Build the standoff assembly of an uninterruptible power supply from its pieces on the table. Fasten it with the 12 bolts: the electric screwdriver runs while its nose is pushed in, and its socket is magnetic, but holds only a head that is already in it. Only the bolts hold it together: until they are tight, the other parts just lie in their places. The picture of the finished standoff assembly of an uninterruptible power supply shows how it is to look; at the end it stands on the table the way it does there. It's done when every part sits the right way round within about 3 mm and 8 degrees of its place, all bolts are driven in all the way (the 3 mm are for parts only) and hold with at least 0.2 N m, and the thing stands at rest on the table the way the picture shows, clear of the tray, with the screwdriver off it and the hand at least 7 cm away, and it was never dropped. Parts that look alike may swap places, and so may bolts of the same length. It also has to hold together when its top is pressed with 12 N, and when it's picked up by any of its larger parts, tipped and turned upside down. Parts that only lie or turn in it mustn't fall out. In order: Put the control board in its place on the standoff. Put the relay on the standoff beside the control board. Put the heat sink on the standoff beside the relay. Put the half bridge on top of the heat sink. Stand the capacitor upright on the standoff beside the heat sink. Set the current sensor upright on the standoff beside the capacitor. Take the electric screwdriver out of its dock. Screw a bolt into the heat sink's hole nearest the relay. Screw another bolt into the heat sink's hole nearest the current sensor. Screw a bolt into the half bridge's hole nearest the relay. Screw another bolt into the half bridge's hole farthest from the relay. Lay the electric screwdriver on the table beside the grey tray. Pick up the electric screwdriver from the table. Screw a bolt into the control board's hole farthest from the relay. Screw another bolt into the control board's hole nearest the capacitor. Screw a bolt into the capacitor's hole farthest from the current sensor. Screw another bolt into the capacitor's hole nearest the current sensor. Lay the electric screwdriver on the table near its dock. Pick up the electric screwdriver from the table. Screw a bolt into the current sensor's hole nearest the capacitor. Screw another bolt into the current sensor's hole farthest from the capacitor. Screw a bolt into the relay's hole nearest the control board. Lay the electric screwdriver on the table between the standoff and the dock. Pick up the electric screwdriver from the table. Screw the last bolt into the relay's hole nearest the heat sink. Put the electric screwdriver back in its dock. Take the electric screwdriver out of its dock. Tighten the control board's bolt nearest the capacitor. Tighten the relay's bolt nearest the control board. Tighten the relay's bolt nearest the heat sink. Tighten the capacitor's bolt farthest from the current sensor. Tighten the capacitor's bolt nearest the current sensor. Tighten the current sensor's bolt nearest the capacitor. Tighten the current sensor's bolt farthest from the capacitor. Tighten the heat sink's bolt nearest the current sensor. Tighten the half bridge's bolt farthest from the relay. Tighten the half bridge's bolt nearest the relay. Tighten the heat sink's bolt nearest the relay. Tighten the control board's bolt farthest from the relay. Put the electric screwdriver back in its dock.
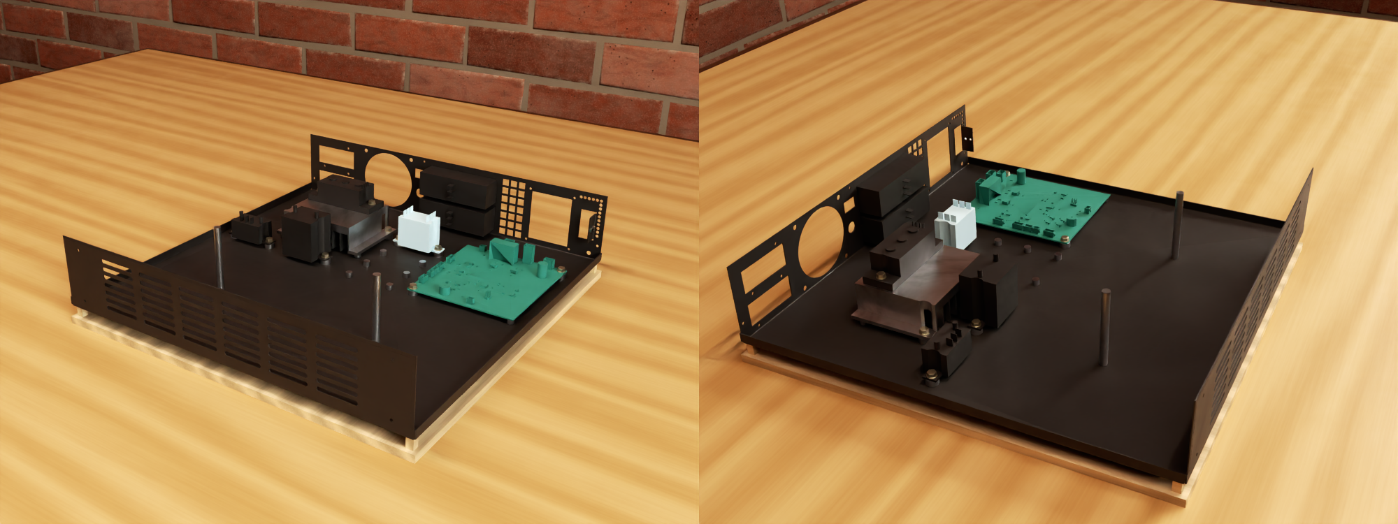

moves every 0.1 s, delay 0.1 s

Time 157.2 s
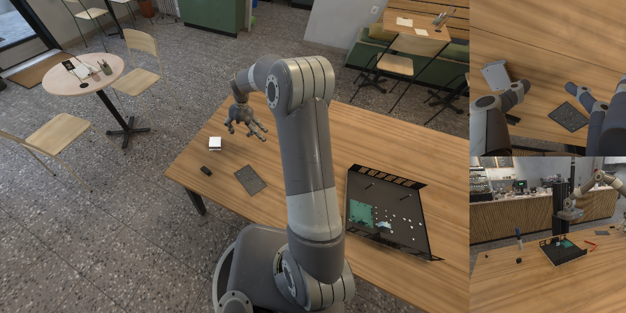C556 R505675408500600500597500476063t500456676i530623658m500543678r470623658e529556327 E512556

R450507501500489501500t500496500m500503500
R456506502500490501500t500493500m500506500
R463505502501492501500t500496500m500503500
R474503502501495501500t500495500m500504500
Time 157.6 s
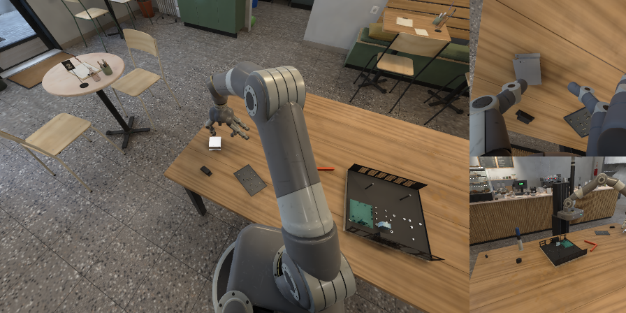C556 R484678409500600500600500492074t500450676i530623658m500548678r470623658e519563330 E512556

R484503501500497500500t500497500
R492501500500498500500t500498500
hold
hold
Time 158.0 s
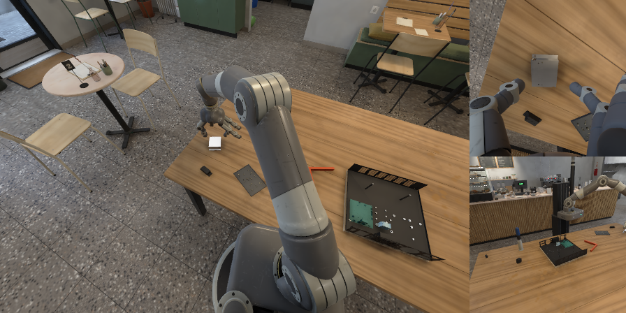C556 R476680410500600501600500498082t500446676i530623658m500551678r470623658e515566331 E512556

hold
hold
hold
hold
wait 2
